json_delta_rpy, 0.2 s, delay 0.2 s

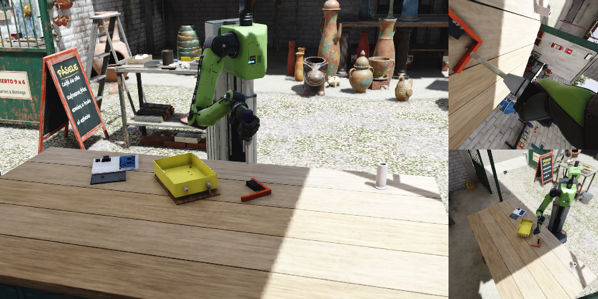R 587 -357 1016, 59 -77 -25, 74 64 -20, 0, tips 37 65 102, 20 35 72, 6 34 71, -9 30 67. Base. Camera 1950 -1187 1590, -82 45 -37, 49 87 -3

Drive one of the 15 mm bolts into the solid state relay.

{"arm": {"position": {"x": -11.1, "y": 15.5, "z": -20.0}, "rotation": {"roll": -0.3, "pitch": -2.1, "yaw": 3.1}}}
